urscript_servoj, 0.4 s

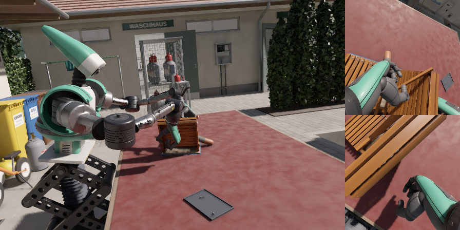R joints 88 49 -78 106 96 -86 59, 421 -100 97, -71 22 -67, 70 11 -71, 13, tips 17 27 106, 17 66 107, 6 44 74, -10 41 66, -21 39 59. L joints 73 40 -55 90 89 -67 77, 577 37 150, -31 -83 -47, -79 -5 62, 12, tips 17 -28 106, 17 -66 107, 6 -43 74, -9 -40 66, -21 -39 59. Torso joints 179. Base. Camera 359 -1144 481, 12 97 -22, 99 -14 -9
servoj([1.5279, 0.8586, -1.3680, 1.8540, 1.6807, -1.5088, 1.0346]) # right
rq_move(221) # right
set_thumb([0.017, 0.027, 0.106]) # right
set_index([0.017, 0.066, 0.107]) # right
set_middle([0.006, 0.044, 0.074]) # right
set_ring([-0.010, 0.041, 0.066]) # right
set_little([-0.021, 0.039, 0.059]) # right
servoj([1.2681, 0.6987, -0.9638, 1.5763, 1.5458, -1.1730, 1.3437]) # left
rq_move(223) # left
set_thumb([0.017, -0.028, 0.106]) # left
set_index([0.017, -0.066, 0.107]) # left
set_middle([0.006, -0.043, 0.074]) # left
set_ring([-0.009, -0.040, 0.066]) # left
set_little([-0.021, -0.039, 0.059]) # left
set_torso([0.179])
set_base([0.000, 0.000, 0.0000])

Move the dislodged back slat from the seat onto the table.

servoj([1.5279, 0.8577, -1.3684, 1.8549, 1.6796, -1.5090, 1.0344]) # right
rq_move(222) # right
set_ring([-0.010, 0.040, 0.066]) # right
servoj([1.2638, 0.6962, -0.9714, 1.5939, 1.5222, -1.1581, 1.3688]) # left
set_little([-0.021, -0.039, 0.060]) # left
